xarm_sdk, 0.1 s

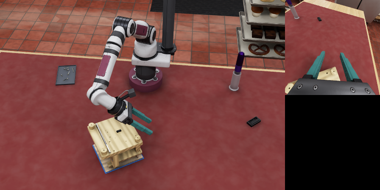R 457 67 188, -8 73 -67, 98 17 7, 51. Camera 1340 169 1224, -71 -10 -70, -13 99 -1
arm.set_servo_cartesian([457.3, 67.2, 188.0, 173.9, -47.4, 104.5])
arm.set_gripper_position(547)

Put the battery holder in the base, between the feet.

arm.set_servo_cartesian([431.6, 115.9, 189.3, 168.4, -43.9, 118.4])
arm.set_gripper_position(759)
